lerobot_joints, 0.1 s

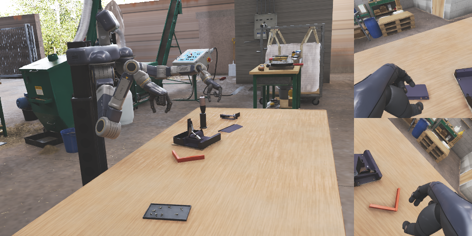R joints 67 45 -37 128 50 -116 11, 382 -321 251, -1 1 -100, 100 1 -1, 42, tips 15 19 124, 23 75 125, 6 75 125, -10 40 67, -21 39 60. L joints 51 77 -82 69 98 -55 5, 614 212 188, -11 -42 -90, -97 25 0, 23, tips 15 -20 125, 15 -73 126, 6 -44 74, -10 -40 66, -21 -39 60. Torso joints 555. Base. Camera 690 -1847 580, -15 96 -23, 99 14 -6
{"right_j1.pos": 67.3, "right_j2.pos": 45.2, "right_j3.pos": -37.5, "right_j4.pos": 127.7, "right_j5.pos": 49.9, "right_j6.pos": -115.6, "right_j7.pos": 11.4, "right_grip.pos": 43, "right_thumb_x.pos": 14.9, "right_thumb_y.pos": 18.5, "right_thumb_z.pos": 124.4, "right_index_x.pos": 23.4, "right_index_y.pos": 75.3, "right_index_z.pos": 125.3, "right_middle_x.pos": 6.3, "right_middle_y.pos": 75.2, "right_middle_z.pos": 125.2, "right_ring_x.pos": -10.1, "right_ring_y.pos": 40.5, "right_ring_z.pos": 66.7, "right_little_x.pos": -21.4, "right_little_y.pos": 39.3, "right_little_z.pos": 59.6, "left_j1.pos": 51.1, "left_j2.pos": 77.3, "left_j3.pos": -81.6, "left_j4.pos": 69.3, "left_j5.pos": 98.4, "left_j6.pos": -54.9, "left_j7.pos": 4.5, "left_grip.pos": 24, "left_thumb_x.pos": 15.1, "left_thumb_y.pos": -20.4, "left_thumb_z.pos": 124.5, "left_index_x.pos": 15.2, "left_index_y.pos": -73.3, "left_index_z.pos": 125.6, "left_middle_x.pos": 6.0, "left_middle_y.pos": -43.6, "left_middle_z.pos": 74.3, "left_ring_x.pos": -10.0, "left_ring_y.pos": -40.1, "left_ring_z.pos": 66.0, "left_little_x.pos": -21.1, "left_little_y.pos": -39.1, "left_little_z.pos": 60.0, "t1.pos": 555.2, "forward.pos": 0.0, "left.pos": 0.0, "turn_left.pos": 0.0}

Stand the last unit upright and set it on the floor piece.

{"right_j1.pos": 67.4, "right_j2.pos": 45.1, "right_j3.pos": -37.5, "right_j4.pos": 127.6, "right_j5.pos": 49.8, "right_j6.pos": -115.5, "right_j7.pos": 11.2, "right_grip.pos": 43, "right_thumb_x.pos": 14.8, "right_thumb_y.pos": 18.7, "right_thumb_z.pos": 124.4, "right_index_x.pos": 23.4, "right_index_y.pos": 75.3, "right_index_z.pos": 125.3, "right_middle_x.pos": 6.3, "right_middle_y.pos": 75.2, "right_middle_z.pos": 125.1, "right_ring_x.pos": -9.9, "right_ring_y.pos": 40.5, "right_ring_z.pos": 66.8, "right_little_x.pos": -21.2, "right_little_y.pos": 39.5, "right_little_z.pos": 59.1, "left_j1.pos": 51.0, "left_j2.pos": 77.3, "left_j3.pos": -81.6, "left_j4.pos": 69.3, "left_j5.pos": 98.4, "left_j6.pos": -54.9, "left_j7.pos": 4.7, "left_grip.pos": 24, "left_thumb_x.pos": 14.5, "left_thumb_y.pos": -20.5, "left_thumb_z.pos": 124.5, "left_index_x.pos": 14.8, "left_index_y.pos": -72.8, "left_index_z.pos": 125.6, "left_middle_x.pos": 5.9, "left_middle_y.pos": -43.7, "left_middle_z.pos": 74.0, "left_ring_x.pos": -9.9, "left_ring_y.pos": -40.1, "left_ring_z.pos": 66.1, "left_little_x.pos": -21.1, "left_little_y.pos": -39.1, "left_little_z.pos": 60.0, "t1.pos": 555.2, "forward.pos": 11.2, "left.pos": 51.1, "turn_left.pos": -1.4}
